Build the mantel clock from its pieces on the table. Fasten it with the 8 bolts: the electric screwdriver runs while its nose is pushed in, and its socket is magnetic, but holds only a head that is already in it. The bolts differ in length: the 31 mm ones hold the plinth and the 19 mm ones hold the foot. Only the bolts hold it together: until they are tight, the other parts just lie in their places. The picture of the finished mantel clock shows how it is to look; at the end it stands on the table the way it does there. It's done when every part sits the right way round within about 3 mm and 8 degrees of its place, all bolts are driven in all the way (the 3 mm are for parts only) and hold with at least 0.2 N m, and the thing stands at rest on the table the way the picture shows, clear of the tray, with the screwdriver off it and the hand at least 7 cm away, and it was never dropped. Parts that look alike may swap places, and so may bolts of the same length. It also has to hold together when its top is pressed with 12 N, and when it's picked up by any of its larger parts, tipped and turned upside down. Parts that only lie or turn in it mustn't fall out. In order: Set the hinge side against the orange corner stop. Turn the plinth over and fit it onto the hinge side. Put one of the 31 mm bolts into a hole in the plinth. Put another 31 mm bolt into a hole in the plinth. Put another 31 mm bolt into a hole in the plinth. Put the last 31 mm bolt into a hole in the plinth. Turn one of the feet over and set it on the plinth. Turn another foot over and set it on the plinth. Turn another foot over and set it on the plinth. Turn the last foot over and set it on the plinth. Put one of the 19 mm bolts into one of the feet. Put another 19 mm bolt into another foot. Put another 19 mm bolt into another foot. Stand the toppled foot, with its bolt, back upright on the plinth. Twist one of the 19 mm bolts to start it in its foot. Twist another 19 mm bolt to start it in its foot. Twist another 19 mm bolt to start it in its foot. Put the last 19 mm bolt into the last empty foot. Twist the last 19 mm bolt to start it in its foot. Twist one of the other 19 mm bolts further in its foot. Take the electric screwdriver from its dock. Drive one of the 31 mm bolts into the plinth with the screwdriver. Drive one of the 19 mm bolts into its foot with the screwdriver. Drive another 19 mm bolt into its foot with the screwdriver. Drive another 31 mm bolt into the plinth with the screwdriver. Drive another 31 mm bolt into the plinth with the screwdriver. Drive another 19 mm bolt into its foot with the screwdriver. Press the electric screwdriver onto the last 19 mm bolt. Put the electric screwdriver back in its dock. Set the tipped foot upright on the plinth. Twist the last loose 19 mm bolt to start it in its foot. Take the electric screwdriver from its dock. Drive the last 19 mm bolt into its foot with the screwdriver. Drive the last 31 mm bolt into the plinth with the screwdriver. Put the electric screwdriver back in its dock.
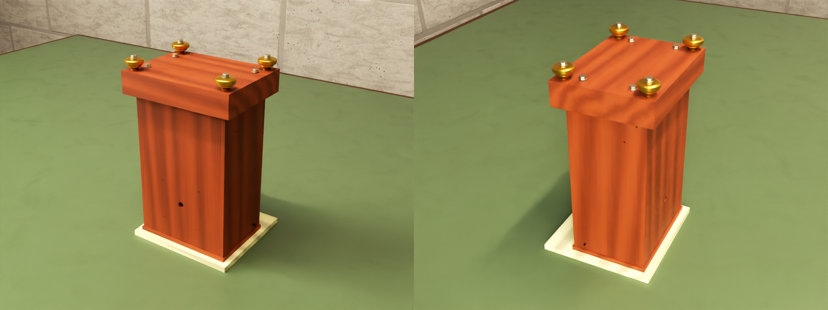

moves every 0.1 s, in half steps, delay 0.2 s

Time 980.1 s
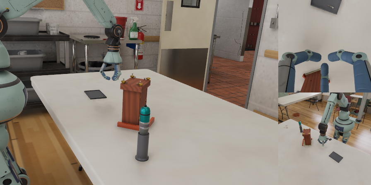C516 R471589595500600492596503527018t500483632i515508633m485509633e421465564

R482524525499464503500
R482526525499464503500
R486526528501464502500
R486526528500464500500
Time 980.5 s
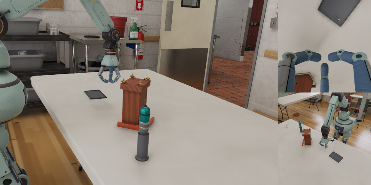C516 R467594601500600492585505553018t500483633i515508633m485509633e420469569

R484524524500464500500
R482524525501464502500
R482524525501464502500
R481524528501464502500
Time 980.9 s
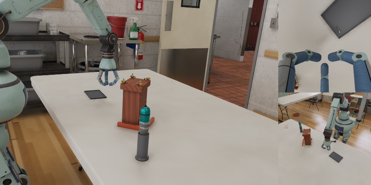C516 R464600607501600492567505574018t500483633i515508633m485509633e420473573

R483524527500464500500
R483524527500464500500
R485522526501466502500
R486522523501468502500
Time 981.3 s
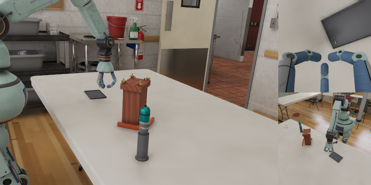C516 R460605613503600493543505590018t500483633i515508633m485509633e419477578

R487524521500472500500
R489528516500480500500
R493532509502490499500
R497528503502496499500
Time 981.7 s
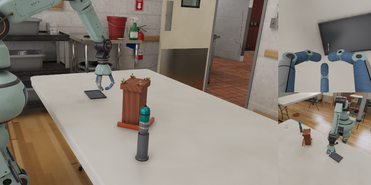C516 R457611617503600493524506597018t500483633i515508633m485509633e418481581

R499516498
R500504500
hold
hold
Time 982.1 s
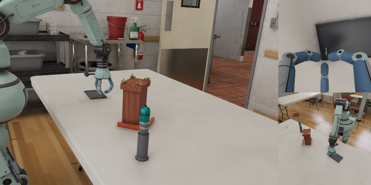C516 R457615618504600494522505597018t500483632i515508633m485509633e419484582

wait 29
R500502500
R501512502500498500500
R500522504500496500500
R499524503498496501500
R501518502
R497510499
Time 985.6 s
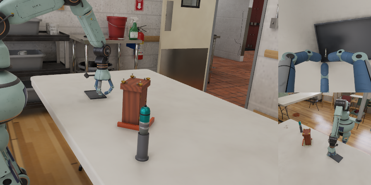C516 R457618618504600494520505598018t500483633i515508633m485509633e419487583

R493504499
R490500498
R491500495
R495500498
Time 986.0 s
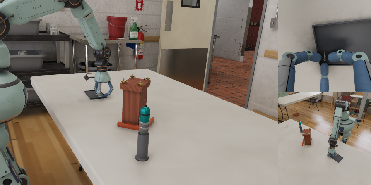C516 R456620618503600493520506598018t500483632i515508633m485508632e419487584

hold
R502502504
R501502506500498500500
R499502509500488500500
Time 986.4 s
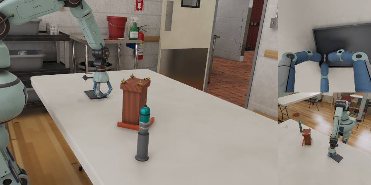C516 R455620618504600493520506598018t500483632i515508633m485508632e419487584

R498502512500476500500
R497500512500470500500
R496500511502470499500
R497500508502480499500
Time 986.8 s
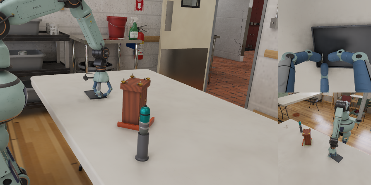C516 R455620620504600494508506600018t500483632i515508633m485508632e418488585

R498500501
R499500494
R502502488
hold
